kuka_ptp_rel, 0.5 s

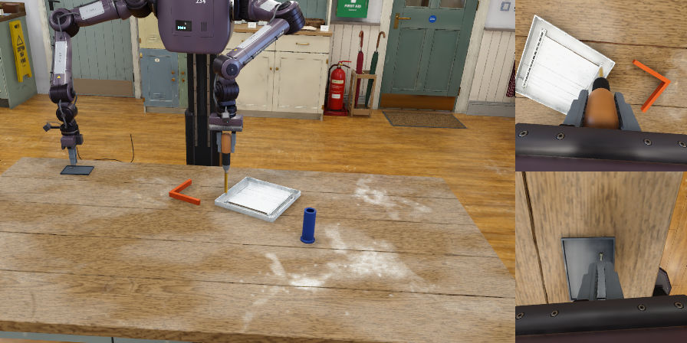R joints 32 74 -89 83 -33 -7 -4, 280 -476 36, -1 0 -100, -99 -15 1, 9. L joints 92 32 -121 89 -60 2 -33, 496 175 219, 0 0 -100, 0 -100 0, 35. Torso joints 906. Base. Camera 2054 354 862, -91 -4 -42, -6 100 4

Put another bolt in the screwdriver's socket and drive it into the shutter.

R: PTP_REL {A1 -0.02, A2 0.03, A3 -0.01, A4 0.05, A5 0.04, A6 -0.03, A7 0.01}
R: GRIP(9.6)
L: PTP_REL {A1 -2.37, A2 -1.83, A3 -0.44, A4 -3.57, A5 1.86, A6 -0.17, A7 -1.43}
L: GRIP(24.8)
